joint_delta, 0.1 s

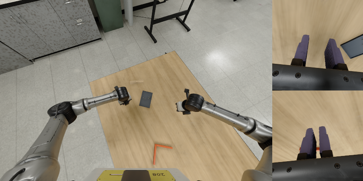R joints 34 64 -66 125 55 -80 59, 342 -301 949, 1 0 -100, 0 -100 0, 10. L joints 44 27 -82 96 48 -81 -83, 419 86 858, -1 0 -100, 46 -89 0, 34. Torso joints 489. Base. Head 0 69. Camera 216 0 1612, 37 0 -93, 0 -100 0

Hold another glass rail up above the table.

L533527488445543546323500
